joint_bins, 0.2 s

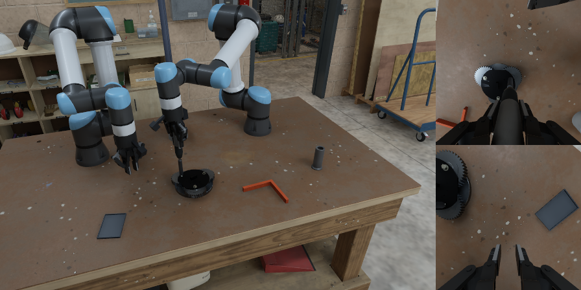R joints 6 -10 129 119 90 -27, 414 -249 150, 0 1 -100, 54 -84 -1, 24. L joints 45 14 95 107 94 157, 381 -64 204, 3 7 -100, -93 -37 -5, 34. Camera 1419 -227 825, -81 25 -52, 30 95 -1

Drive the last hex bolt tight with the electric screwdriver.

128 128 128 128 128 128 73 128 128 128 128 128 128 73
